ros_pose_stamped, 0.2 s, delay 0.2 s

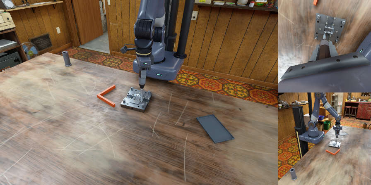R 389 66 920, 1 0 -100, -84 -54 -1, 29. Base. Camera 984 309 1318, -73 -32 -60, -41 91 2
pose: {position: {x: 0.3893, y: 0.0662, z: 0.9199}, orientation: {x: -0.877, y: 0.480, z: -0.003, w: 0.002}}
gripper: {position: 0.0290}
base: {forward: 0.0000, left: 0.0000, turn_left: 0.000}

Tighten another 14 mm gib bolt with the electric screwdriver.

pose: {position: {x: 0.3892, y: 0.0655, z: 0.9140}, orientation: {x: -0.877, y: 0.480, z: -0.003, w: 0.001}}
gripper: {position: 0.0000}
